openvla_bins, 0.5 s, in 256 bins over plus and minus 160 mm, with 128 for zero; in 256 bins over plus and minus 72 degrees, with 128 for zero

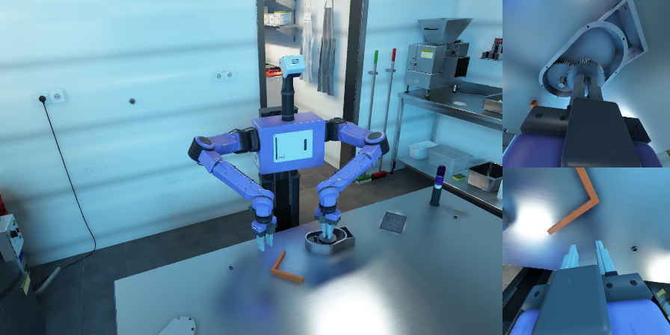R 57 312 1380, 6 90 44, -73 34 -59, 35. L 324 282 1442, 10 90 43, 81 17 -56, 11. Base. Camera 964, -5 -90 -43

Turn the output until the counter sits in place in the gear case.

128 128 128 128 128 128 96 131 127 129 128 127 130 0 128 128 128
